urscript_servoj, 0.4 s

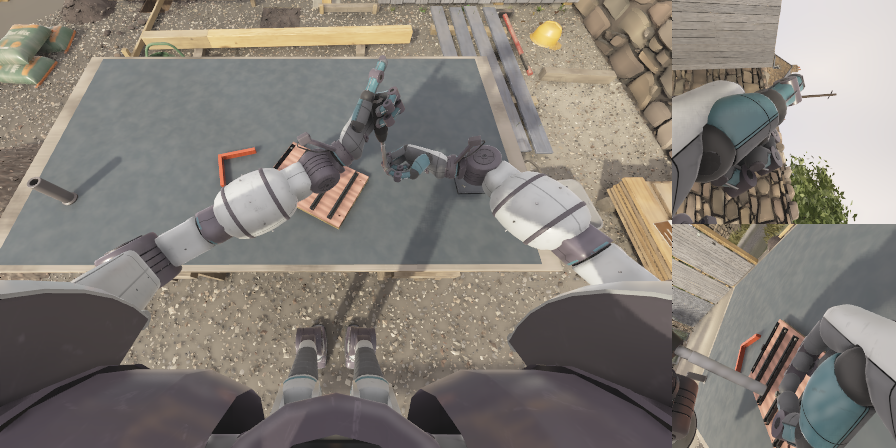R joints 27 51 -35 99 125 -49 13, 527 -141 139, -43 89 -13, 87 38 -33, 0, tips 24 49 133, 28 65 135, 9 56 78. L joints 41 30 -60 110 36 21 117, 538 -150 373, -21 -78 59, -96 27 2, 0, tips 85 -118 98, 32 -46 83, 7 -42 72. Torso joints 534. Base. Head 0 68. Camera 130 0 725, 38 0 -93, 0 -100 0
servoj([0.4660, 0.8972, -0.6141, 1.7281, 2.1749, -0.8610, 0.2248]) # right
rq_move(255) # right
set_thumb([0.024, 0.049, 0.133]) # right
set_index([0.028, 0.065, 0.135]) # right
set_middle([0.009, 0.056, 0.078]) # right
servoj([0.7188, 0.5168, -1.0486, 1.9136, 0.6266, 0.3669, 2.0361]) # left
rq_move(255) # left
set_thumb([0.085, -0.118, 0.098]) # left
set_index([0.032, -0.046, 0.083]) # left
set_middle([0.007, -0.042, 0.072]) # left
set_torso([0.534])
set_base([0.000, 0.000, 0.0000])
set_head([0.0021, 1.1850])

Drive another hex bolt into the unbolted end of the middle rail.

set_thumb([0.024, 0.053, 0.131]) # right
set_index([0.028, 0.063, 0.135]) # right
servoj([0.7962, 0.5442, -1.1353, 1.8774, 0.6003, 0.4547, 2.1114]) # left
set_thumb([0.083, -0.118, 0.098]) # left
set_index([0.031, -0.048, 0.079]) # left
set_middle([0.007, -0.046, 0.070]) # left
